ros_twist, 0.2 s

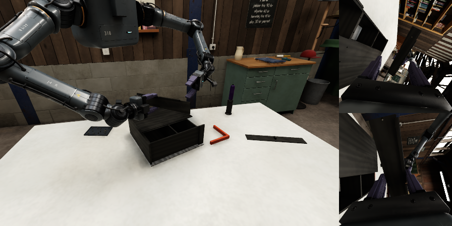R 377 -82 276, -2 100 -9, -10 9 99, 53. L 442 113 287, 0 -95 -31, 18 -31 93, 72. Base. Camera 866 -585 581, -55 69 -46, 79 61 -2

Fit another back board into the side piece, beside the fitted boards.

right_twist: {linear: {x: 0.087, y: 0.183, z: 0.071}, angular: {x: 0.29, y: 0.31, z: -0.03}}
right_gripper: {position: 0.042}
left_twist: {linear: {x: 0.031, y: -0.148, z: 0.055}, angular: {x: -0.75, y: -0.55, z: -0.14}}
left_gripper: {position: 0.072}
cmd_vel: {linear: {x: 0.000, y: 0.000}, angular: {z: 0.00}}
